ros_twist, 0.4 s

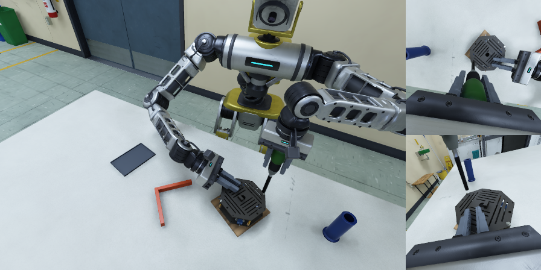R 446 17 75, 5 92 -38, 100 -5 1, 13. L 441 107 211, 3 -1 -100, -17 -99 0, 36. Base. Camera 856 24 658, -70 -21 -68, -32 95 4

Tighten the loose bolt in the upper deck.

right_twist: {linear: {x: 0.000, y: 0.000, z: 0.000}, angular: {x: 0.00, y: 0.00, z: 0.00}}
right_gripper: {position: 0.013}
left_twist: {linear: {x: -0.008, y: 0.012, z: -0.031}, angular: {x: 0.00, y: 0.00, z: 0.00}}
left_gripper: {position: 0.026}
cmd_vel: {linear: {x: 0.000, y: 0.000}, angular: {z: 0.000}}
